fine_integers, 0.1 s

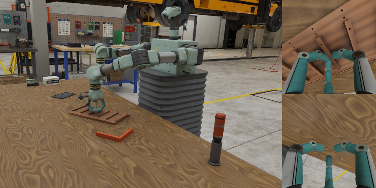R 404 -305 109, 0 0 -100, 0 -100 0, 29, tips 0 -23 133, 19 11 133, -19 11 133. L 556 -31 10, -5 -6 -100, 52 -85 2, 5, tips 0 16 132, 6 -5 131, -6 -6 130. Base. Camera 1090 1211 502, -54 -80 -27, -83 55 4
40369,-30471,10940,-31382,-73,-27,2850,0,-2252,13279,1902,1106,13258,-1930,1104,13256,55633,-3069,1033,29811,8314,-1072,476,0,1553,13188,600,-457,13073,-558,-582,13035,0,0,0

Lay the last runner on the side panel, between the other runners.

40393,-30462,10928,-31383,-73,-20,2876,0,-2247,13279,1923,1125,13273,-1952,1123,13270,55698,-2973,793,29829,8345,-1083,0,0,1504,13188,501,-357,12973,-508,-483,12986,-1,7,3
